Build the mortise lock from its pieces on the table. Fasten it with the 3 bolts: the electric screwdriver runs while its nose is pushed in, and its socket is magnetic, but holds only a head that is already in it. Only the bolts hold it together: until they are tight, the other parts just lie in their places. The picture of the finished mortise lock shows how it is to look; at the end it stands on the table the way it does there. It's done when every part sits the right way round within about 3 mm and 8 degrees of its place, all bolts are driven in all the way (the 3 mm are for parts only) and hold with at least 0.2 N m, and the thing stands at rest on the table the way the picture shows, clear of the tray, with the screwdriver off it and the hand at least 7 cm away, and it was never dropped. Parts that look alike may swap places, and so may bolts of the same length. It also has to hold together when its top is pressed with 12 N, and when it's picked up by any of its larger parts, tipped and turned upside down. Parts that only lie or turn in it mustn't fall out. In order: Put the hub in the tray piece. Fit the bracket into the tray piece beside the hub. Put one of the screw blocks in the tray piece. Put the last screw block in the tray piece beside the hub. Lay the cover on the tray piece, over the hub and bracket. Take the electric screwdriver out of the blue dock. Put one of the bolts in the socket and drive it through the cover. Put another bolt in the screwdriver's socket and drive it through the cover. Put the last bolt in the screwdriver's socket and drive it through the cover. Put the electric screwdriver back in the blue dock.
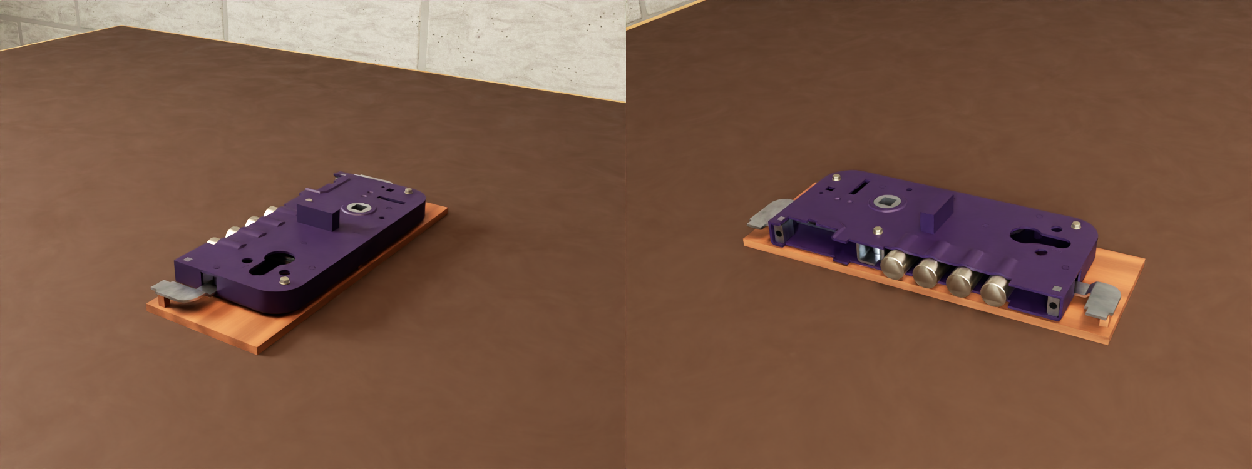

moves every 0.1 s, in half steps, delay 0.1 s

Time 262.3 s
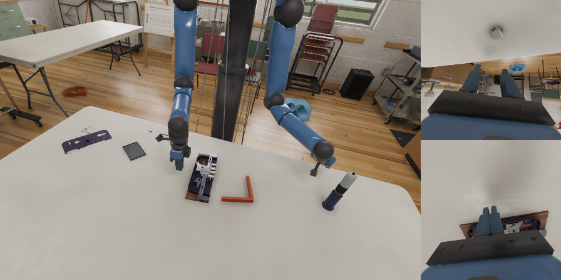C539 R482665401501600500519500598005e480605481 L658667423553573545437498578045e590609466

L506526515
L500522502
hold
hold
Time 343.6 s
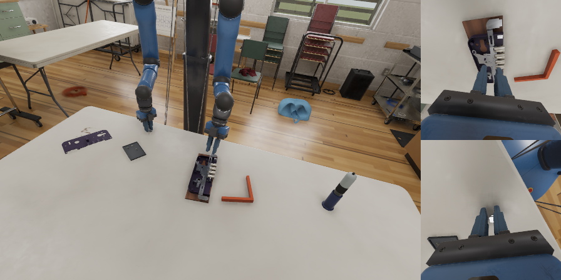C539 R430677482500600500572500569017e425609560 L516652415484594471588500453020e528611511

R500500500500500500496
hold
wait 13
R500498500 L498500500
R500482500 L482500504509496505500
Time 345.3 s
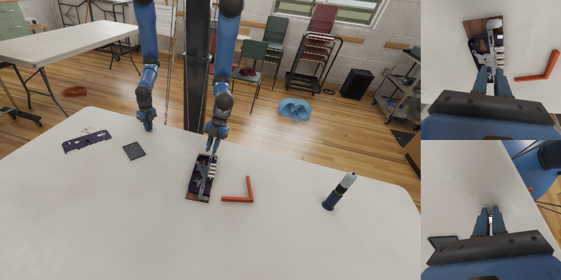C539 R430677482500600500572500569012e425609560 L516652415484594471588500453020e528611511

R502464498498500500500 L465500509520490512500
R508464483490500499500 L453502510524486515500
R514472464480498499500 L447504511526486517500
R519482447472498500500 L443502513529486519500
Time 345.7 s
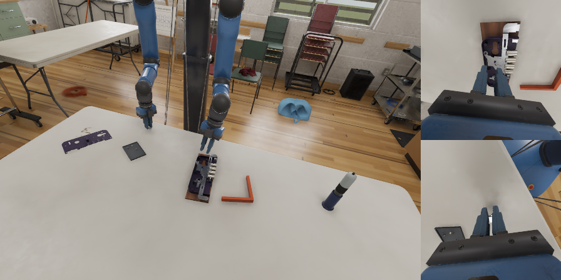C539 R431670479500600495572504569012e424609561 L508653417478596483591514462020e528611506

R524490436466500500500 L443498513529486519500
R524492432462500499500 L445498513528484517500
R524490432462498499500 L445500511530484516500
R524488434462498499500 L445498511529486519500
